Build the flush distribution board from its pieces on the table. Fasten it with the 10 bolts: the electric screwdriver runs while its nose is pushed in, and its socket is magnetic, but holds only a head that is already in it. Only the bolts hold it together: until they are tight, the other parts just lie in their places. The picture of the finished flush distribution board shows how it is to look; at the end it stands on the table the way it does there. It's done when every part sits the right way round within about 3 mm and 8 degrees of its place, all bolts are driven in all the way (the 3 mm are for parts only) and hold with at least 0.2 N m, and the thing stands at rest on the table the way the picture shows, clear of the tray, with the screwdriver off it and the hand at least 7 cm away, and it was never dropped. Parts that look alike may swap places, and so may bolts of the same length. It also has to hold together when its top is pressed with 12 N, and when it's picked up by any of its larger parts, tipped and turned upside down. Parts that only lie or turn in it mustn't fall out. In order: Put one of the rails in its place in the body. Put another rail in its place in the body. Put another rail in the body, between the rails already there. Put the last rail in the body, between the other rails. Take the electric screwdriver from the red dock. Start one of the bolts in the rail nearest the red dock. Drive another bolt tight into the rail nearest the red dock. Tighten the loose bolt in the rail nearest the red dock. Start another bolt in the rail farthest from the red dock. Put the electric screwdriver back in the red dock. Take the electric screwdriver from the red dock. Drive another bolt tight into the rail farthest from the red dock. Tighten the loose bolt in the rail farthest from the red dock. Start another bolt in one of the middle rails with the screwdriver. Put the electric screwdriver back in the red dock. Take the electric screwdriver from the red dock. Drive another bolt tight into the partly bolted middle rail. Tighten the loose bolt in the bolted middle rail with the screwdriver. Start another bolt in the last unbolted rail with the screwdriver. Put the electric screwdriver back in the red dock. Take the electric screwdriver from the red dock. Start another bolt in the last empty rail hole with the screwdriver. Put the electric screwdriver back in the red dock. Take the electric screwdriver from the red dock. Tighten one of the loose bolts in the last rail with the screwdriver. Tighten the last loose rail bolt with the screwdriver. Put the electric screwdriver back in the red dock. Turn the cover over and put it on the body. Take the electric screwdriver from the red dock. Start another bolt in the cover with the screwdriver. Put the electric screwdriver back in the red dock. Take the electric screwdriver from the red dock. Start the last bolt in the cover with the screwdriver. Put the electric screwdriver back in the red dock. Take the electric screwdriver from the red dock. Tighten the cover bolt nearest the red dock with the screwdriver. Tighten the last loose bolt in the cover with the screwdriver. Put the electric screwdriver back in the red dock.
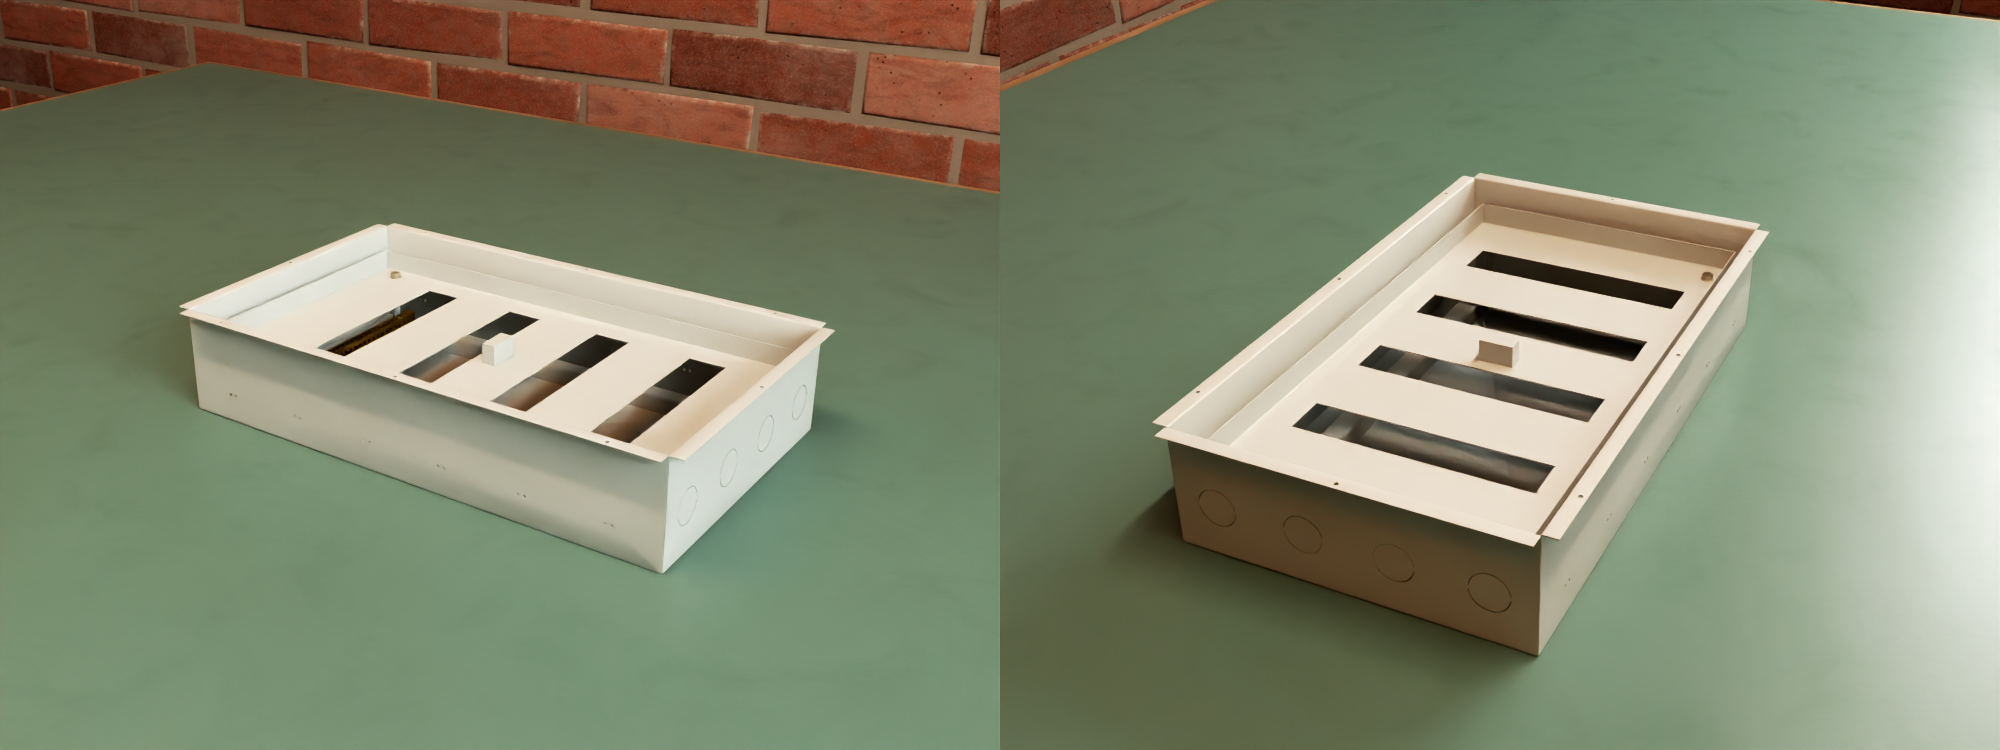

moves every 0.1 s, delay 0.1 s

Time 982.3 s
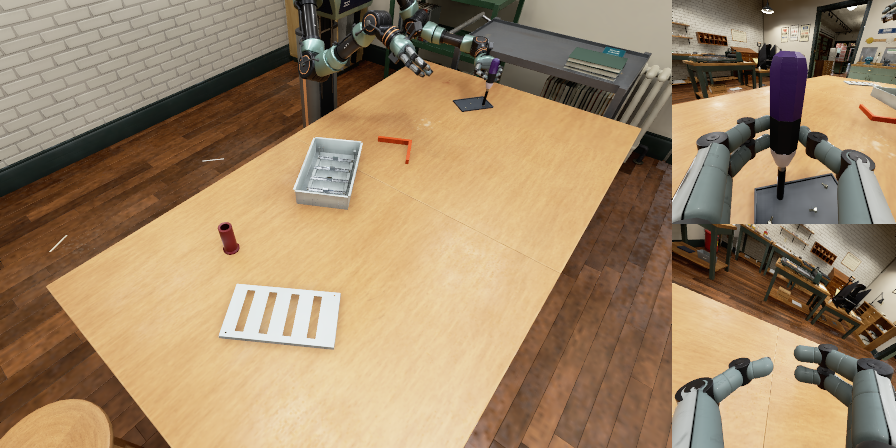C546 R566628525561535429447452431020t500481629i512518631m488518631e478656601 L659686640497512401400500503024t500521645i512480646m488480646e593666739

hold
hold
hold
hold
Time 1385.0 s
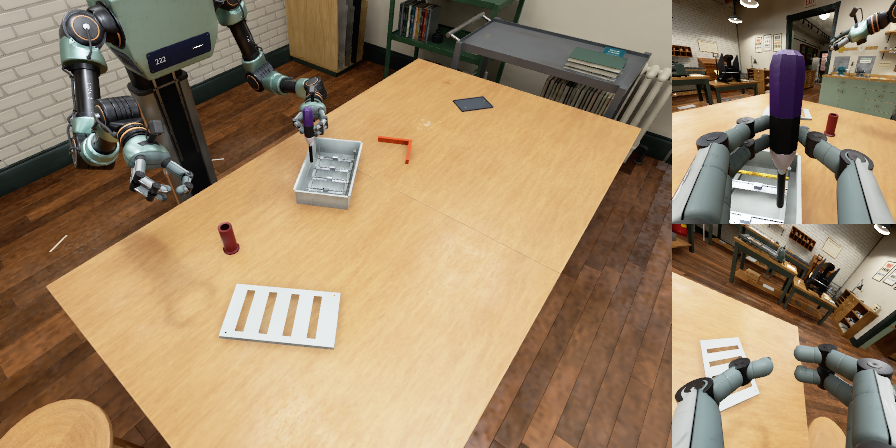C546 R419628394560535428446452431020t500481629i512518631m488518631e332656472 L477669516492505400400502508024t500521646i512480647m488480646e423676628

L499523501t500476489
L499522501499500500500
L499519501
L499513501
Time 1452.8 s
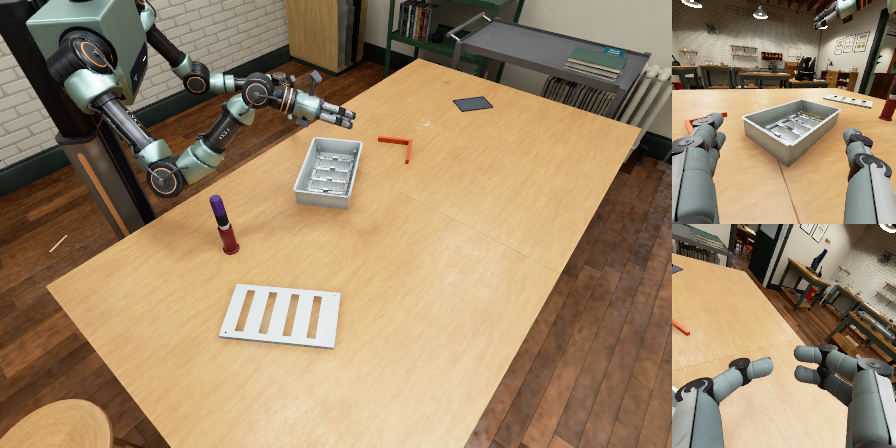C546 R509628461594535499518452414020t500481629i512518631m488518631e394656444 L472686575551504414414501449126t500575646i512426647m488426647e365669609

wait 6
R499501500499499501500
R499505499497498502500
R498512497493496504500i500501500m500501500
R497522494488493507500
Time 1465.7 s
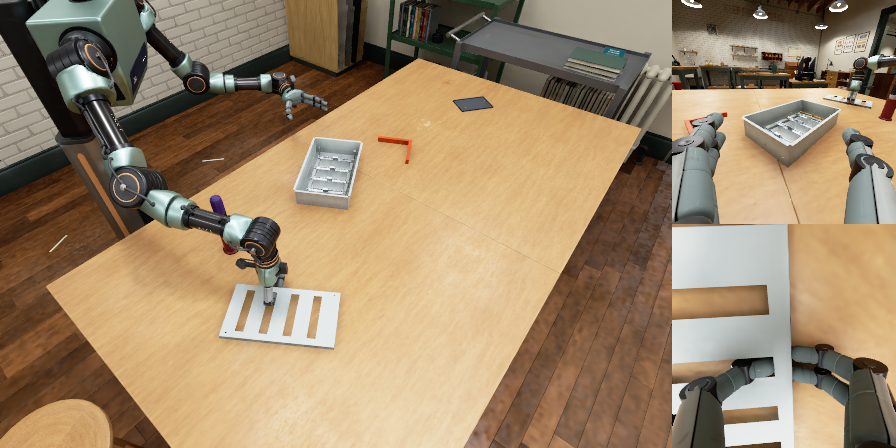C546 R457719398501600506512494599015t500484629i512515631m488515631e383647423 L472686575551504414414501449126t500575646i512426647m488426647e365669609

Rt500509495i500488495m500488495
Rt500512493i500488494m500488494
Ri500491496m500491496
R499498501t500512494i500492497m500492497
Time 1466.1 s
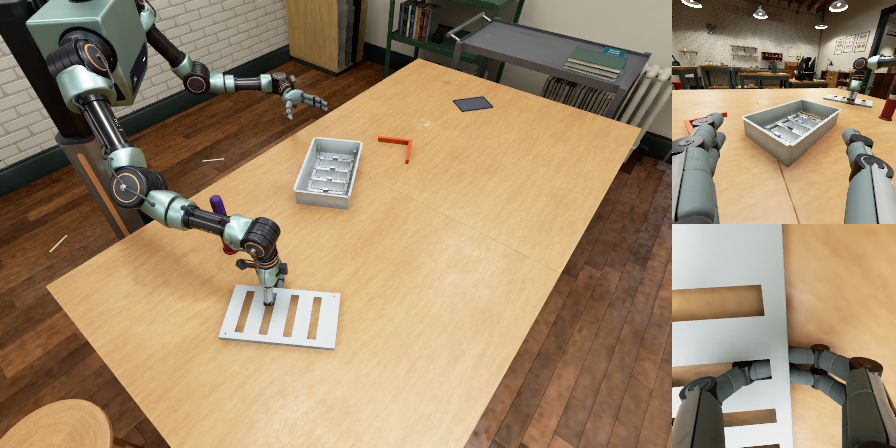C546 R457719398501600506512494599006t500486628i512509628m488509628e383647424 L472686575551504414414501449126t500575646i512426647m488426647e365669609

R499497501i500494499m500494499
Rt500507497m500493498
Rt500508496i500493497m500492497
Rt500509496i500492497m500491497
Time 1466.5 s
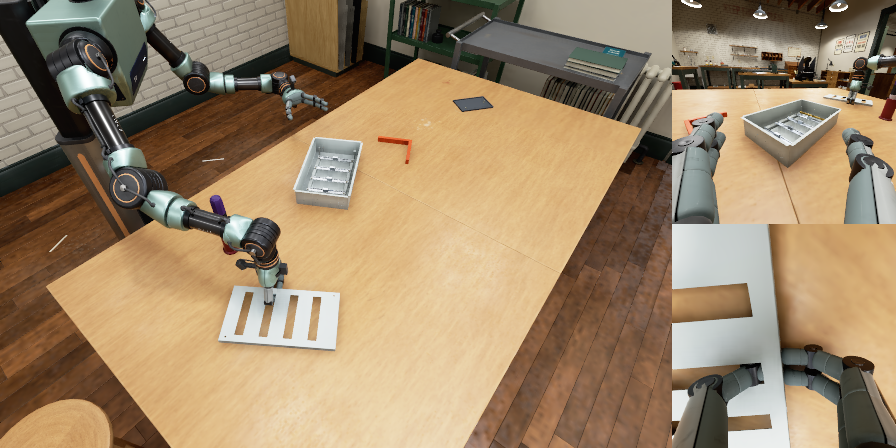C546 R457719398501600507512493599000t500492626i512504627m488505627e383647423 L472686575551504414414501449126t500575646i512426647m488426647e365669609

Rt500509495
Rt500510495m500491496
Rt500511494i500492496m500490495
hold
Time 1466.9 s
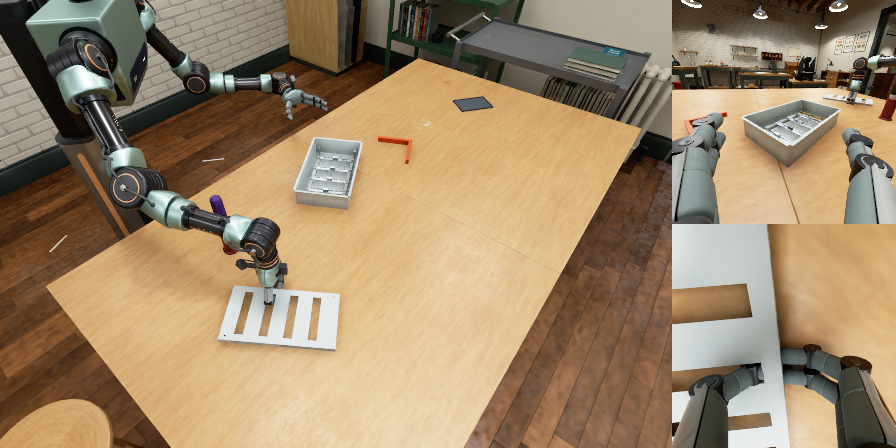C546 R457719398501600507512493599000t500492627i512504628m488504629e383647423 L472686575551504414414501449126t500575646i512426647m488426647e365669609

Ri500491495m500490494
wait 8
Rm500490493
hold
hold
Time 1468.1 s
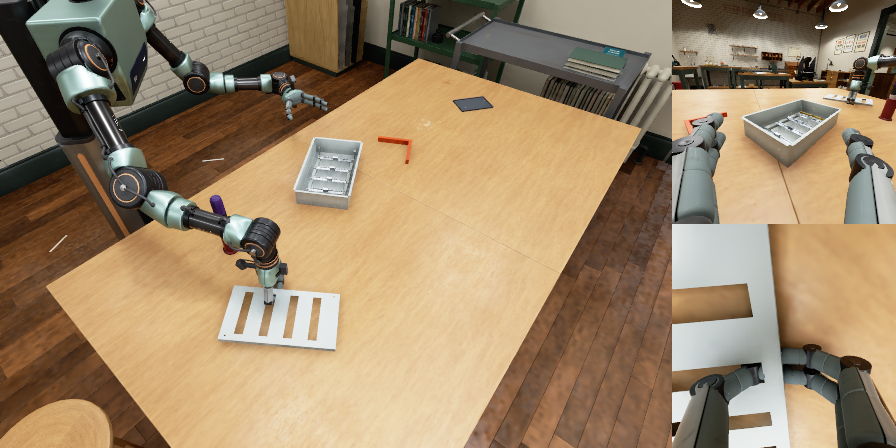C546 R457719398501600507512493599000t500492628i512504628m488504629e383647423 L472686575551504414414501449126t500575646i512426647m488426647e365669609

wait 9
Ri500492496
hold
hold
hold
hold
hold
hold
hold
hold
R499496501
R499494501m500489493
R498492501
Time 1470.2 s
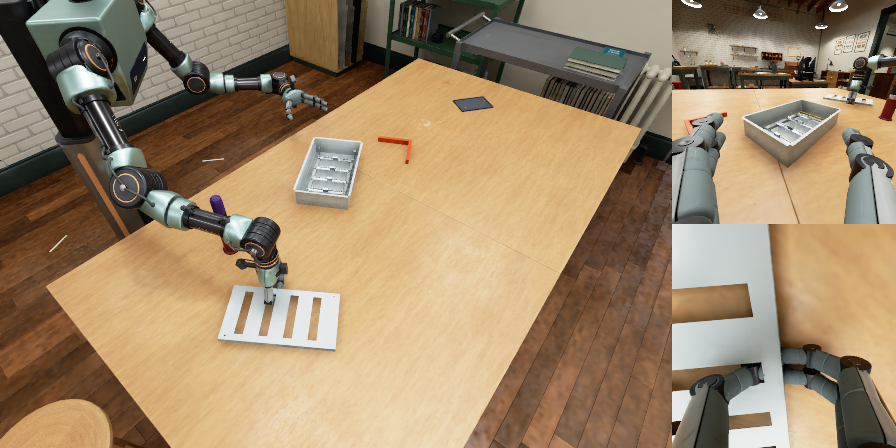C546 R457719398501600507512493599000t500492628i512504629m488504629e383647423 L472686575551504414414501449126t500575646i512426647m488426647e365669609

R498489501
R498485501
R499480500
R499475500
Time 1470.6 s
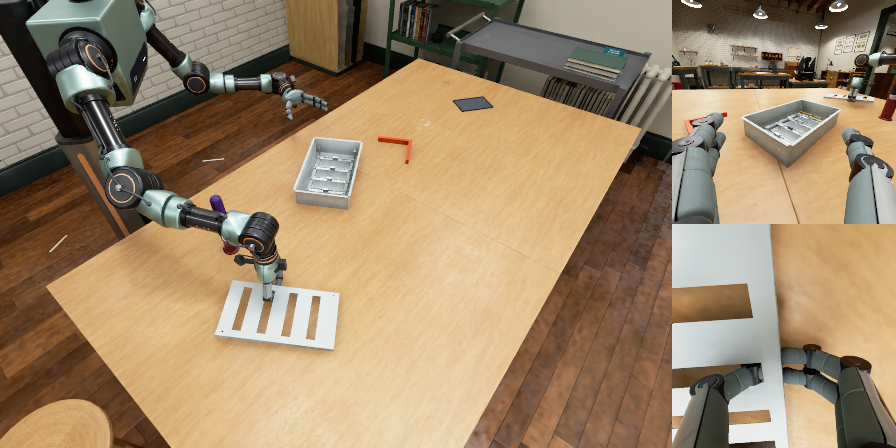C546 R457714399501600507512493599000t500492628i512504629m488504629e381646422 L472686575551504414414501449126t500575646i512426647m488426647e365669609

R499474501
R499475501
R499477501
R499483501
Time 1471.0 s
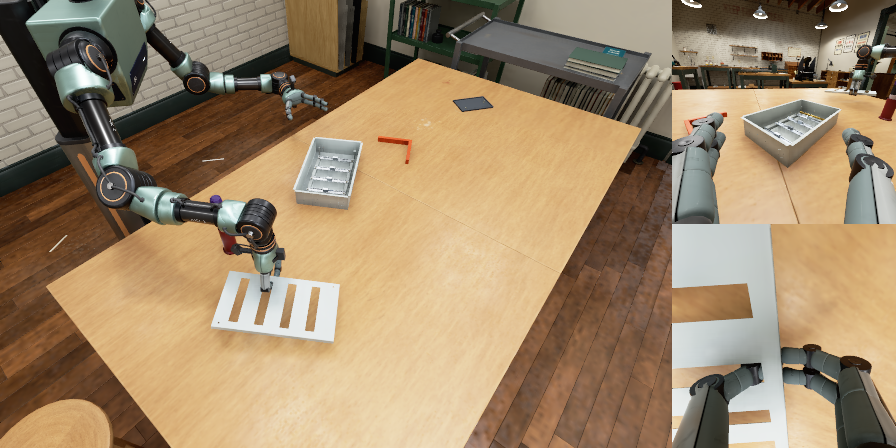C546 R457704398501600507512493599000t500492628i512504629m488504629e380643418 L472686575551504414414501449126t500575646i512426647m488426647e365669609

R499490501
R499494500
hold
hold
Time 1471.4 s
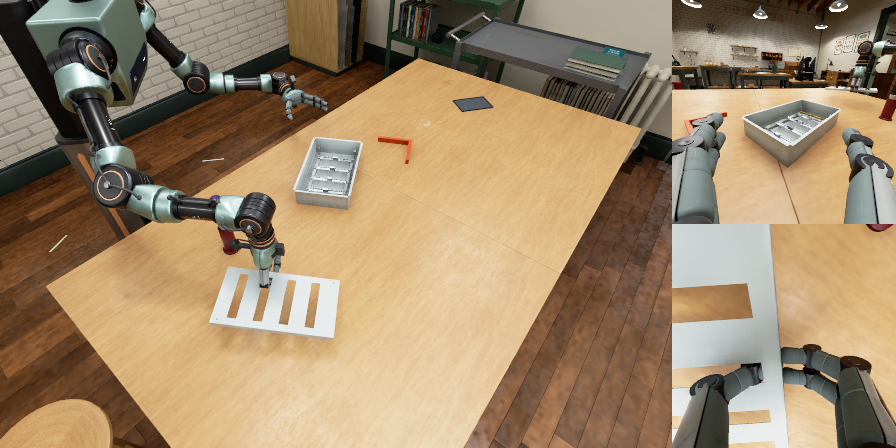C546 R457701398500600507512493599000t500492628i512504629m488504629e379641417 L472686575551504414414501449126t500575646i512426647m488426647e365669609

hold
hold
hold
hold
hold
hold
hold
hold
hold
Rm500489492
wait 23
Ri500492497
hold
hold
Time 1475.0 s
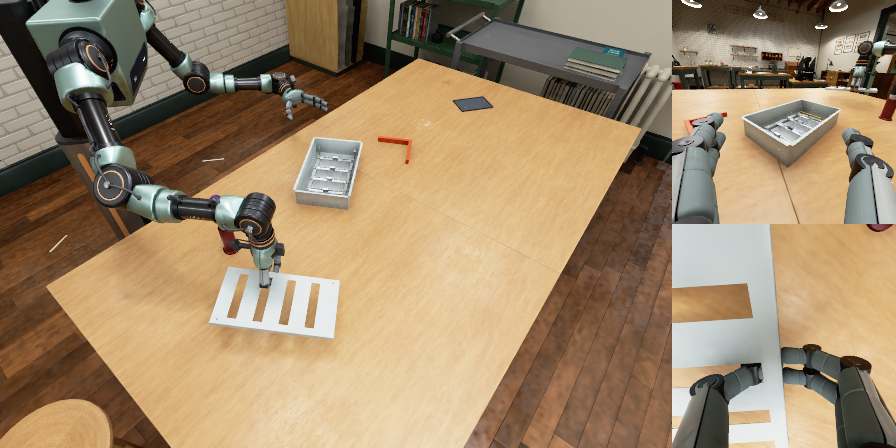C546 R457701398500600507512493599000t500492628i512504629m488504629e379641417 L472686575551504414414501449126t500575646i512426647m488426647e365669609

Ri500492496
hold
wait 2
R499497502499500499500
R502495505498499498500
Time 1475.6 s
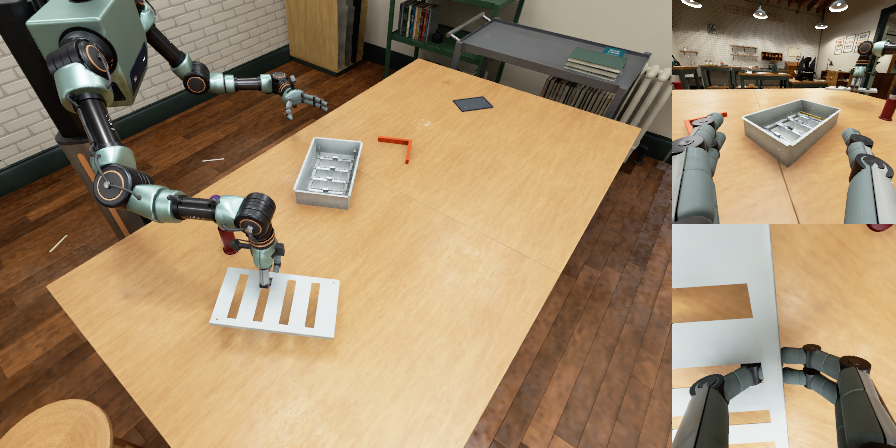C546 R457701398500600507512493599000t500492628i512503629m488504629e379641417 L472686575551504414414501449126t500575646i512426647m488426647e365669609

R507491509498498497500
R513486516497497495500
R519481521496496492500
R523476526495495490500
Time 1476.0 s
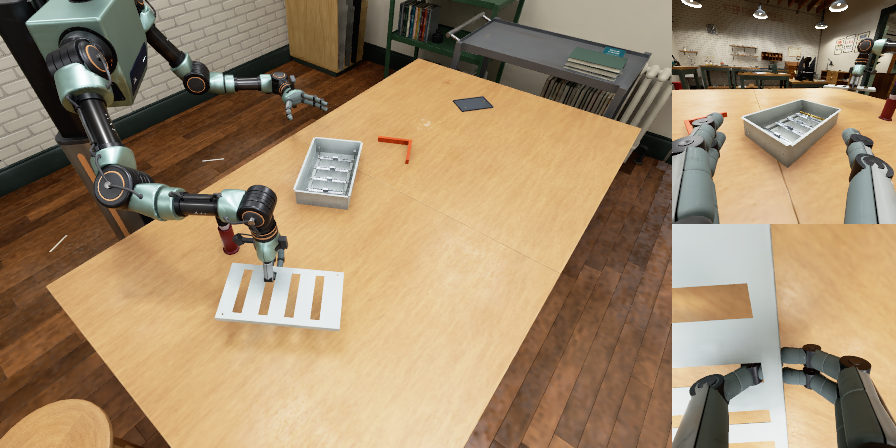C546 R461698402505600505509495599000t500492628i512503629m488504629e379642417 L472686575551504414414501449126t500575646i512426647m488426647e365669609

R526473530495494489500
R526472532495493488500
R525471532496494487500
R524470532496495486500
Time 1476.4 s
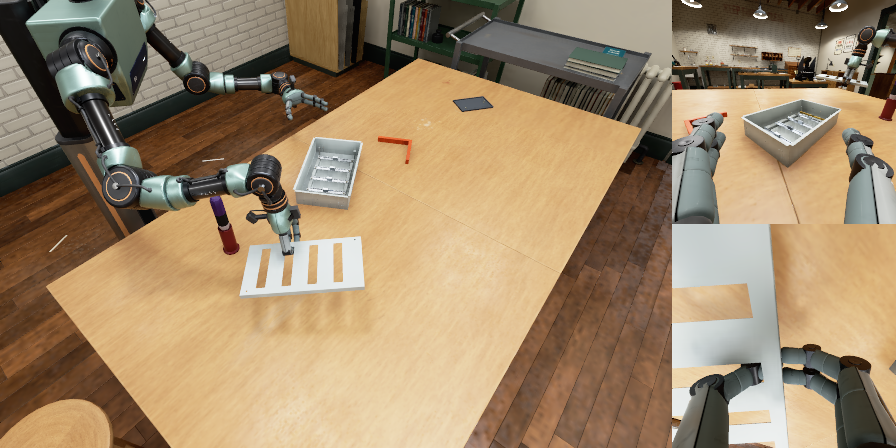C546 R473687414520598499500501600000t500492628i512503629m488504629e382644420 L472686575551504414414501449126t500575646i512426647m488426647e365669609

R523470532496495486500
R522470532496495486500
R520470532497495485500
R520469532497495484500
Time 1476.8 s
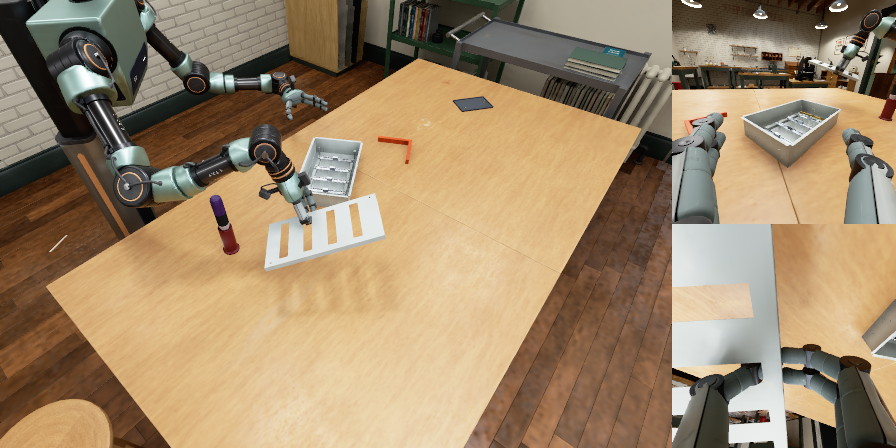C546 R484675428540592496493507599000t500492628i512503629m488504629e385648425 L472686575551504414414501449126t500575646i512426647m488426647e365669609

R520468531497495484500
R519468531498495484500
R517468531499496484500
R517466531499496483500
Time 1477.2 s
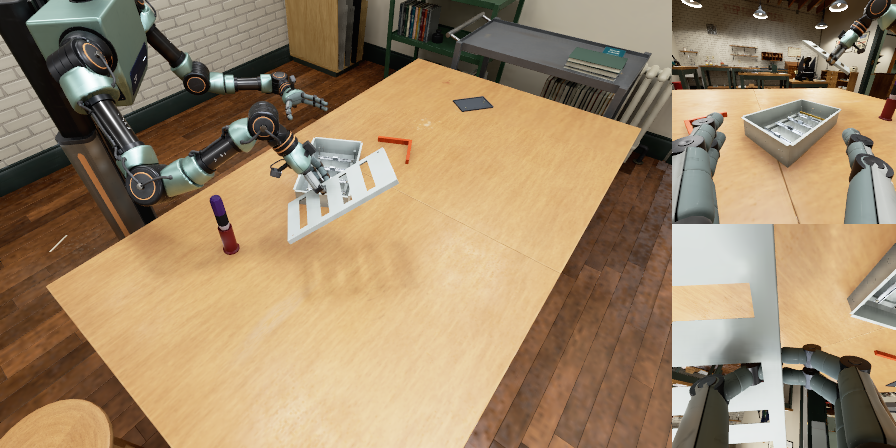C546 R494661442560580497488513598000t500492628i512504629m488503629e388651432 L472686575551504414414501449126t500575646i512426647m488426647e365669609

R516466530498497483500
R516466529498497483500
R516465530499497483500
R515464531499497482500
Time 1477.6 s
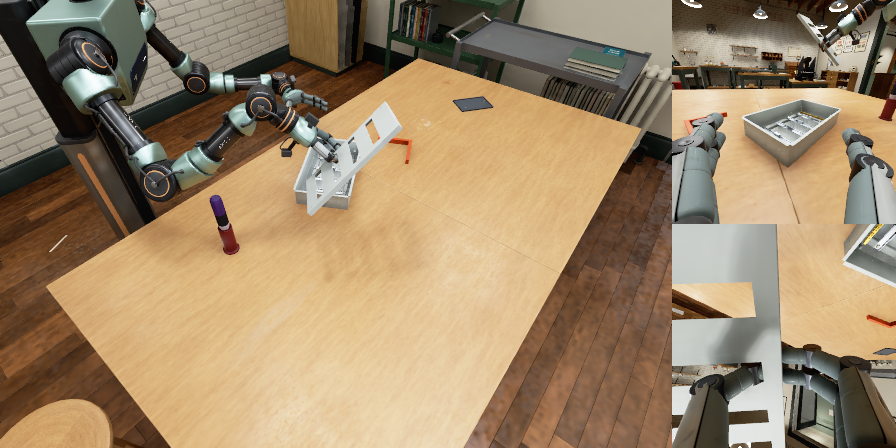C546 R502647455578562499487518598000t500492628i512504629m488503629e392655441 L472686575551504414414501449126t500575646i512426647m488426647e365669609

R514465530499498482500
R513464529499499482500
R511464529499499483500
R509466526500500485500
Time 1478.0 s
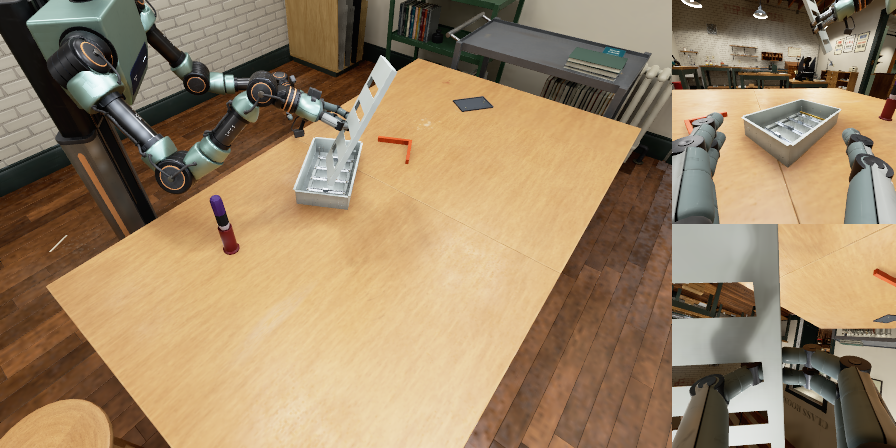C546 R510631468592540501489522597000t500492628i512504629m488503629e396658454 L472686575551504414414501449126t500575646i512426647m488426647e365669609

R507472521500500488500
R505480515500500491500
R502486510500500494500
hold
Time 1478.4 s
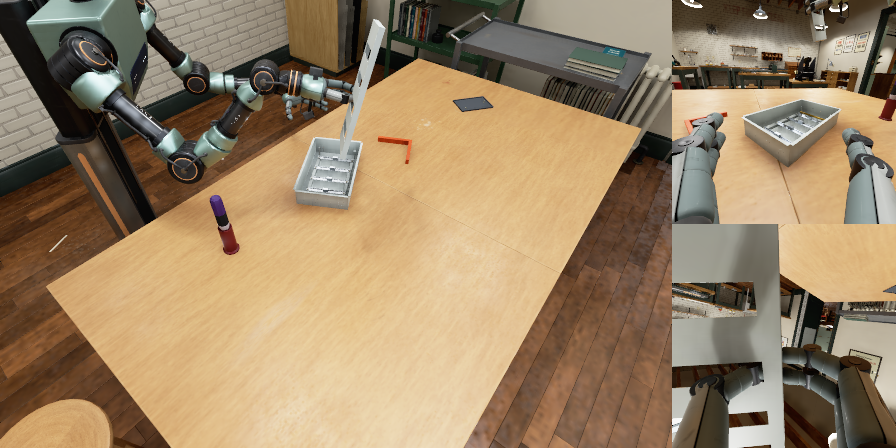C546 R514619477597522502493523597000t500492628i512504629m488503629e398659465 L472686576551504414414501449126t500575646i512426647m488426647e365669609

hold
hold
hold
hold
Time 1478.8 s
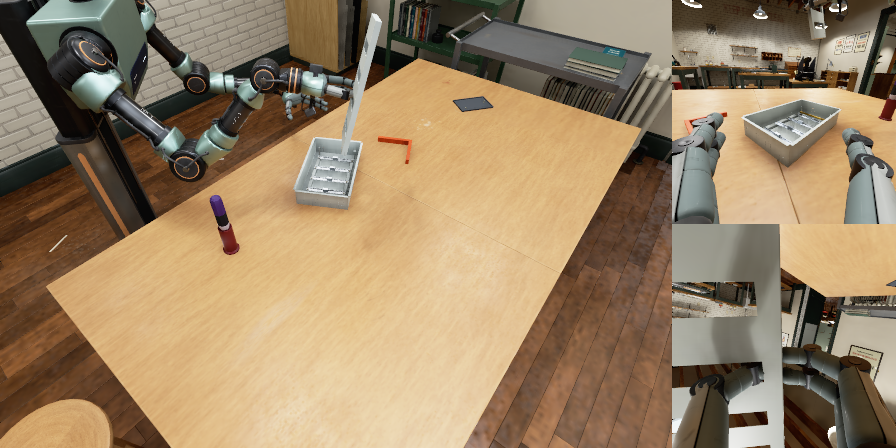C546 R514617478598520502494523597000t500492628i512504629m488503629e399659466 L472686575551504414414501449126t500575646i512426647m488426647e365669609

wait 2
Ri500491495
hold
B500500495
B499500486
B498501476
Rm500490493 B497501465
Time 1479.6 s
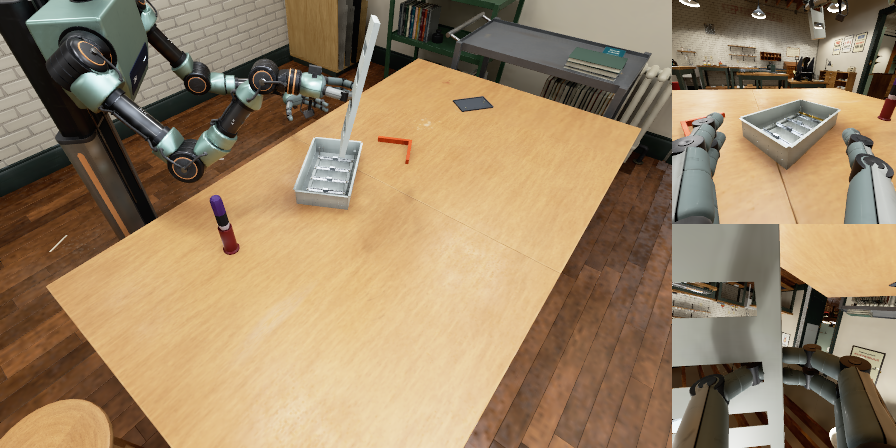C546 R513617475598520500495523597000t500492628i512504629m488503629e397659465 L472687573549504413413501451126t500575646i512426647m488426647e366669608

B496502456
B496502447
B496502440
B495502432
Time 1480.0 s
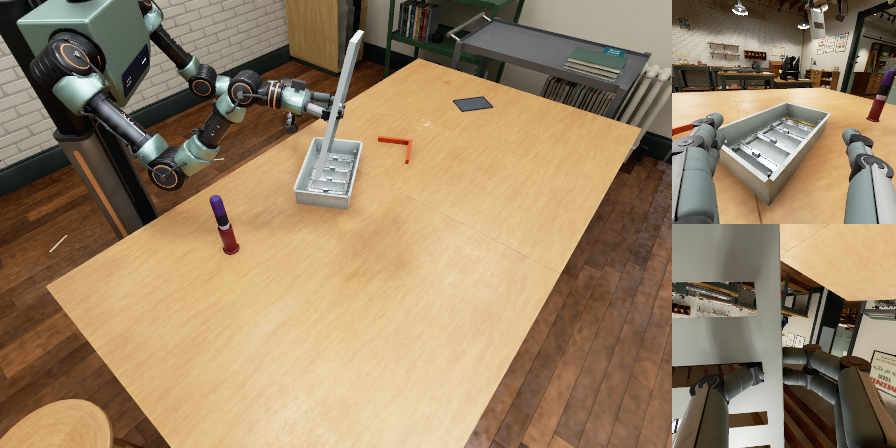C546 R502617451597520487508523597000t500492628i512504629m488503629e386659456 L475686553537504407407501463126t500575646i512426647m488426647e374669602

R499498500 B494502427
B494503425
B495503424
B494503421
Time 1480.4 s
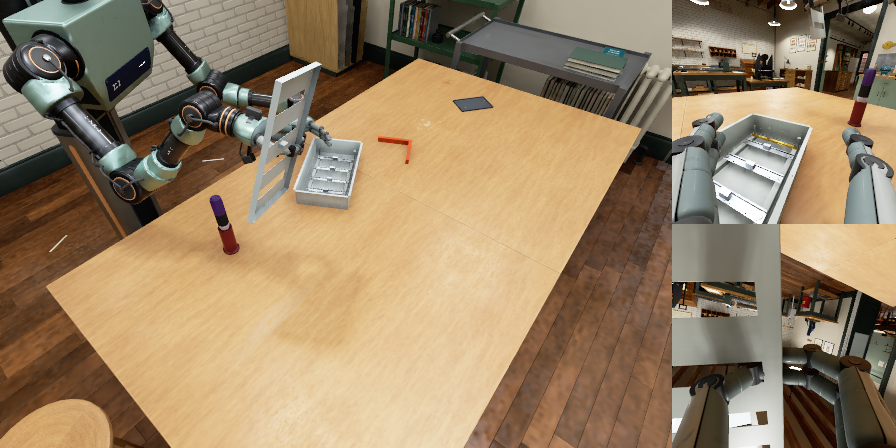C546 R478617414592520467529523593000t500492628i512504629m488503629e366659444 L473686520516504401401501484126t500575646i512426647m488426647e385669589

B494502423
Ri500491494 B494503424
B495503430
B495502434
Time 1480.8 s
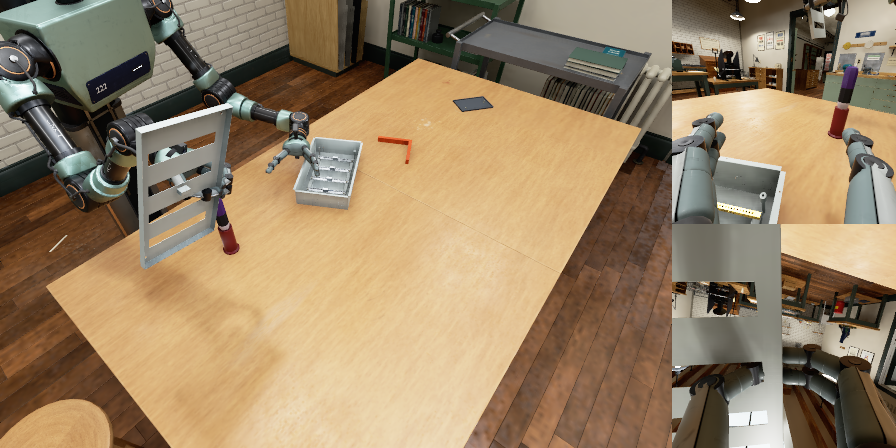C546 R443617381582520446550523584000t500492628i512504629m488503629e341659437 L463686485493504400400501507126t500575646i512426647m488426647e394669573

B496502441
B496502449
B497501456
B497501464
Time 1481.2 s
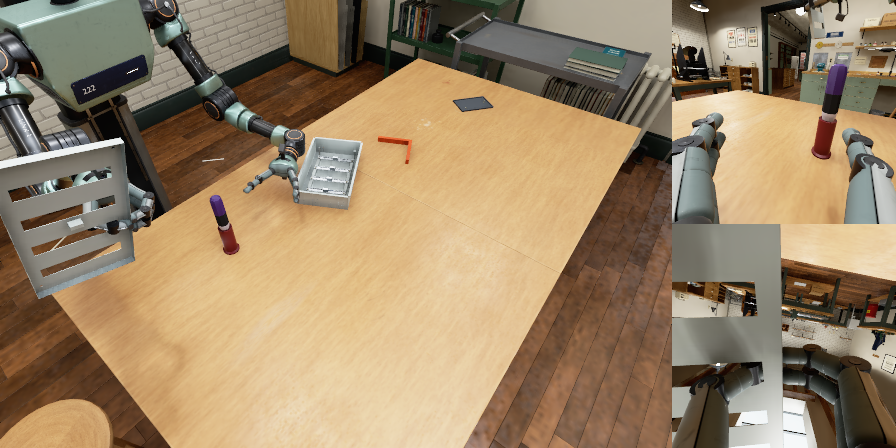C546 R411617362570520432564523573000t500492628i512504629m488503629e321659435 L450686460474504403403501526126t500575646i512426647m488426647e398669560

B498501476
B499500487
hold
hold
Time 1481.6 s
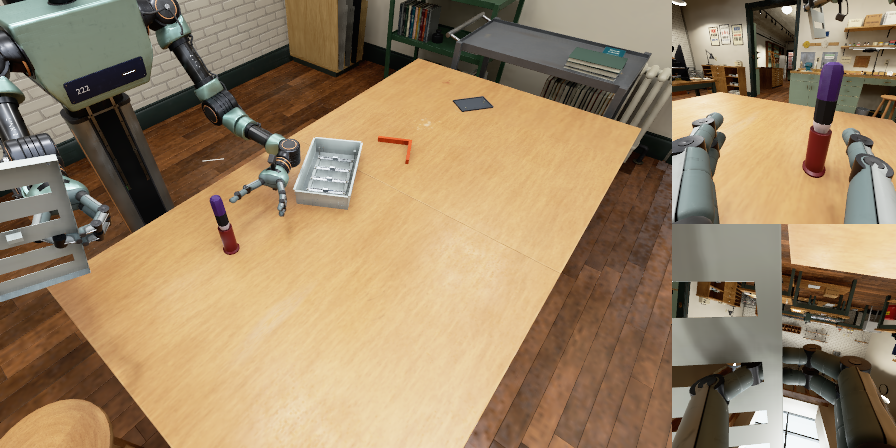C546 R395617355565520426570523568000t500492628i512504629m488503629e312659436 L442686450467504406406501533126t500575646i512426647m488426647e399669554

hold
hold
hold
hold
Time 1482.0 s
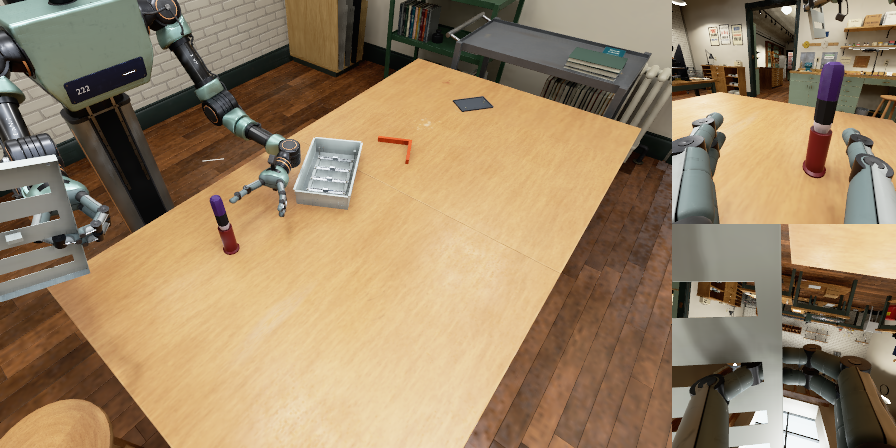C546 R396617355564520426570523567000t500492628i512504629m488503629e312659436 L443686450467504406406501533126t500575646i512426647m488426647e399669553

hold
hold
hold
hold
hold
hold
hold
hold
Rm500491494
hold
hold
hold
hold
hold
hold
hold
hold
hold
hold
hold
Ri500490494
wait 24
Lt500499500i500502500m500502500
R501498503501499500500i500490493 Lt500490500i500510500m500510500
R505499506502498499500 L500498501t500489500i500512500m500512500
R510499511504496497500 L500496501t500489500i500511500m500511500
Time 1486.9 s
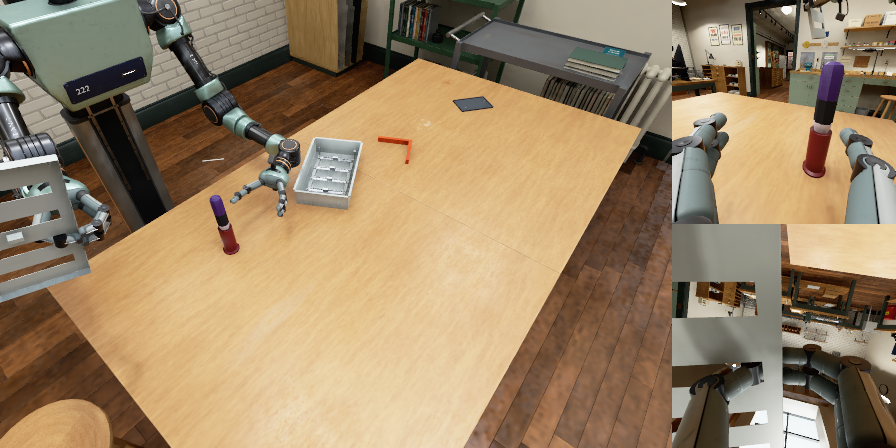C546 R396617356565521427570522568000t500492628i512504629m488503629e312659436 L443686450467504406406501533120t500569646i512432647m488432647e399669554

R515499515507494496500 L501495501500501501500t500492499i500511499m500511499
R520498520510491495500 L501494501t500493500i500511500m500511500
R524499525512489493500 L501493500t500495500i500511500m500511500
R528499530515487492500 L501492500500501501500t500494500i500512499m500512499
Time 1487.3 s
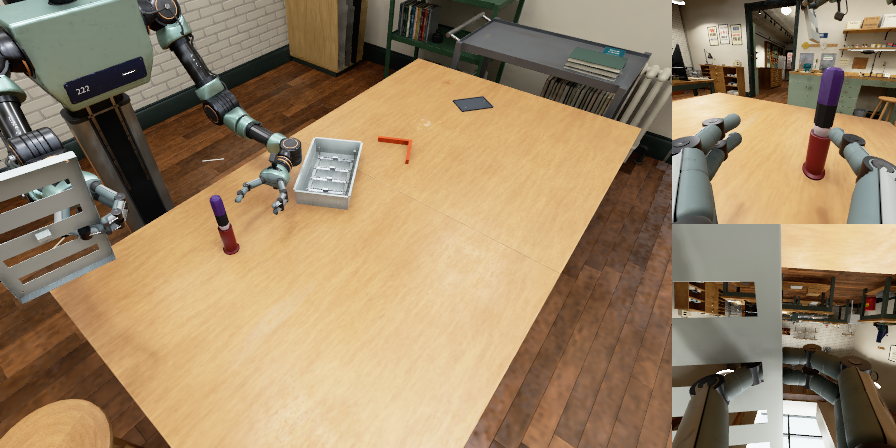C546 R405618363574524437563507577000t500492628i512504629m488503629e316658437 L443685450466504406406500534095t500558646i512446647m488446647e400669553

R530498534517485491500i500490494 L501491501t500493499i500512495m500512495
R530497537518484491500m500492495 L501491501500501501500t500492500i500512491m500512491
R529496538518484492500 L501491501500501501500t500492499i500513485m500513485
R528495540519484493500 L501491500499501501500t500491496i500511488m500511488
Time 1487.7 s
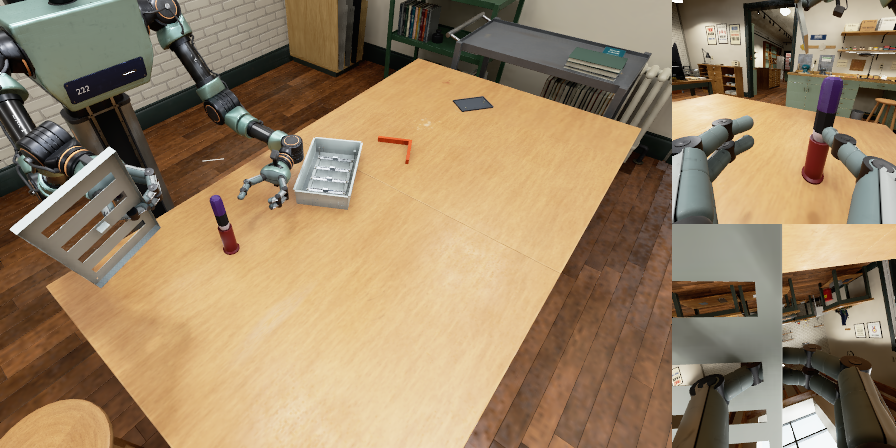C546 R418617378589526462544478587000t500492628i512504629m488503629e321657439 L444681450464504407407499536071t500550646i512462640m488462640e401668553

R526494540520484494500 L501491500499502501500t500491493i500510493m500511493
R524494540521484495500 L501491500500502501500t500491490i500510498m500510498
R523495541522483496500 L501491501t500487487i500506499m500506499
R521495540523483497500 L501490501500501501500t500489491i500505500m500505500
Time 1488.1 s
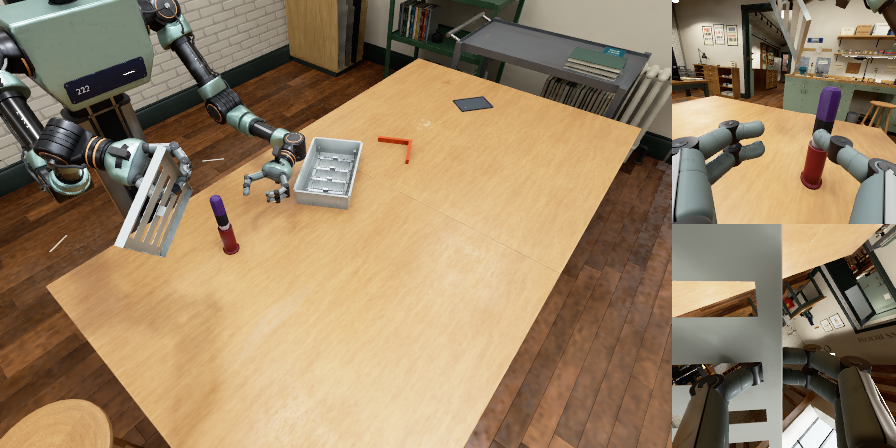C546 R431616397597525493519447583000t500492628i512504629m488503629e328654441 L445678450462503407407497538046t500538637i512475631m488475631e403667552

R518496537523484498500 L501490501500501502500t500491494i500504500m500504500
R515498536522485499500 L501491500t500494498
R513499534522485501500 L501491500500501501500t500495500
R511500531521486502500 L501491501500502501500t500496500i500500499m500500499
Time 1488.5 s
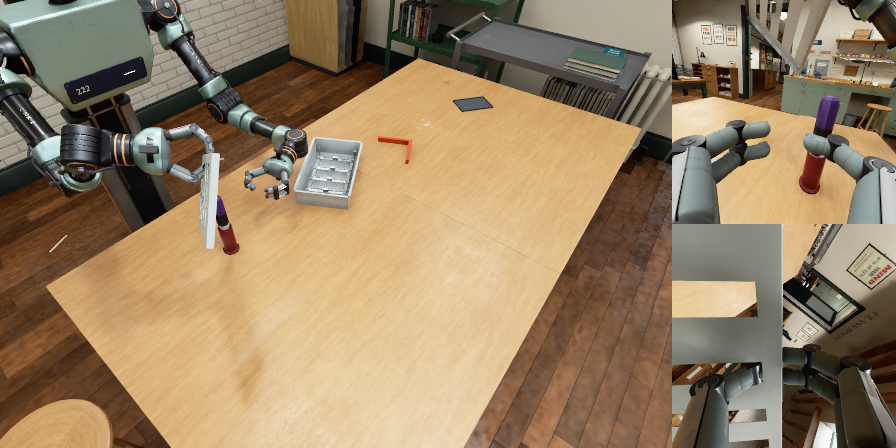C546 R439615414595519524500421561000t500492628i512504629m488503629e333651443 L446674450461502408408495539030t500527629i512479631m488479631e404666552

R509502527519487503500 L501491501t500495499i500501499m500501499
R507503524518488504500 L501491501500501501500t500494498i500503499m500503499
R504504519515489504500 L500491501500501501500t500493497i500505498m500505498
R503506516513490505500 L500491501500501501500i500504499m500504499
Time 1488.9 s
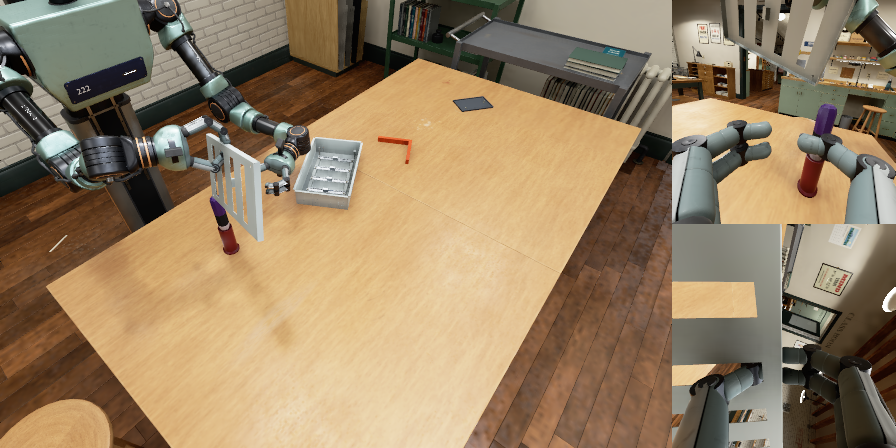C546 R443617425588513546496406535000t500492628i512504629m488503629e338647444 L447671450459502409409494541023t500521628i512481630m488481630e406665551

R502506514512492505500 L501491501501501501500t500501502i500498501m500498501
R502507513511492505500 L501491501501502501500
R501509513511492505500 L500491501
R500511512510492505500 L500491500500501501500t500502501
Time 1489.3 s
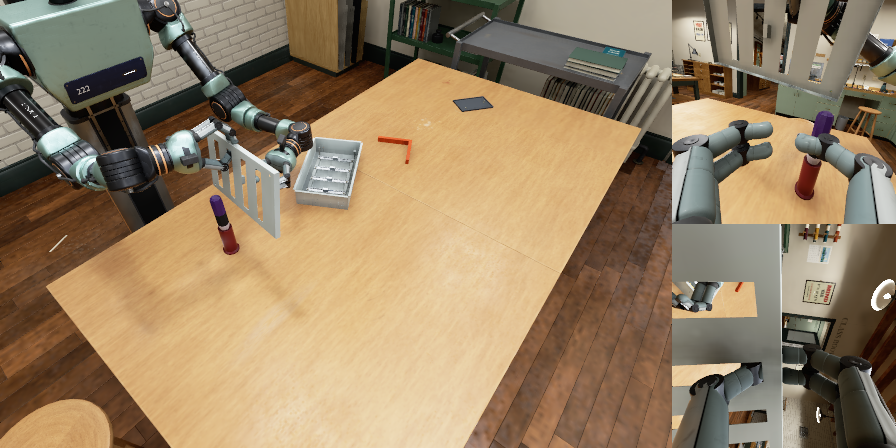C546 R445620432580509560500401516000t500492628i512504629m488503629e340645444 L448667450457502410410492543022t500520629i512481630m488481630e407664551

R499514512510492506500 L500490500500501501500t500501500
R498517514510490506500 L500490501500501501500
R496520515510489505500 L500491502500501501500
R495521516509489503500 L501492501500501501500
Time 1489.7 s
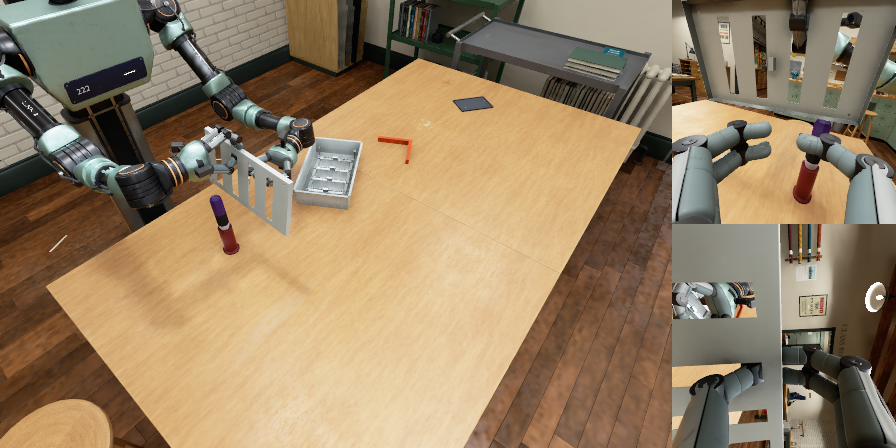C546 R445628438570505571507400500000t500492628i512503629m488503629e342643444 L448664450456501410411490544024t500521629i512480630m488480630e409662550

R494521517508489502500 L500492501500501501500
R494518516506490501500 L500493501
R494515514504491500500 L500494501500501500500
R495511511502493499500 L499495501
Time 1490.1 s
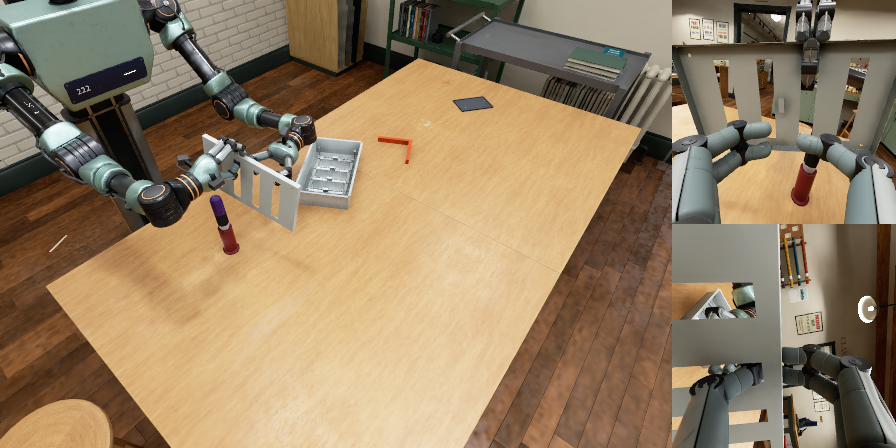C546 R443637445558497582511401490000t500492628i512503629m488503629e343641444 L449661450455501411411489545024t500521629i512480630m488480630e410662550

R496507508501496499500
R496503505500498499500 L498498500
hold
hold
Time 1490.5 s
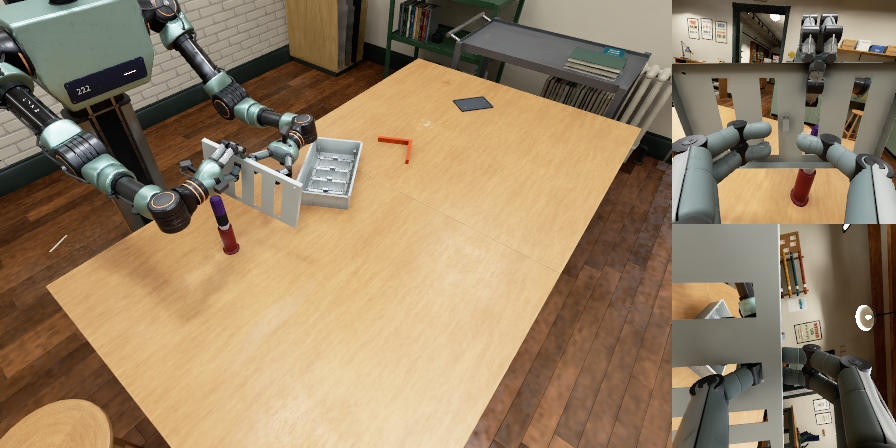C546 R442640448553495585510401488000t500492628i512503629m488503629e345639444 L449660450454501411412489546024t500521629i512480630m488480630e410661550

hold
L499499501
hold
hold
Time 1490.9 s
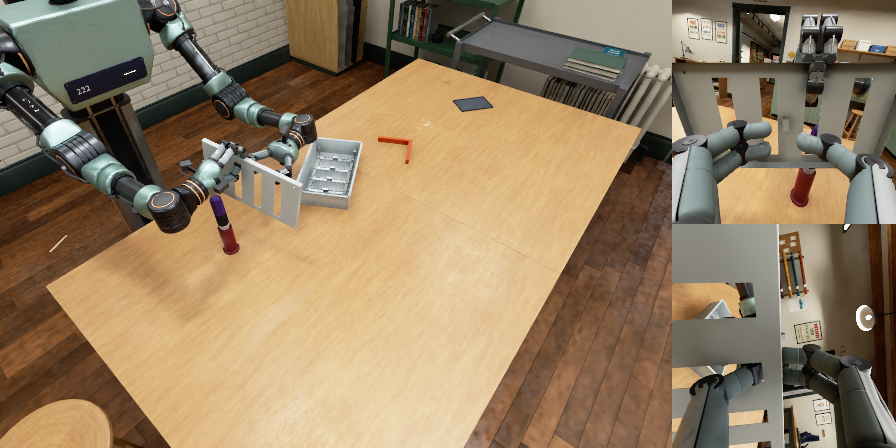C546 R442640448553495585510401488000t500492628i512503629m488503629e345639444 L449660450454501411412489546024t500521629i512480630m488480630e410661550

hold
hold
hold
hold
hold
Ri500491494
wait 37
Ri500491495
hold
hold
hold
hold
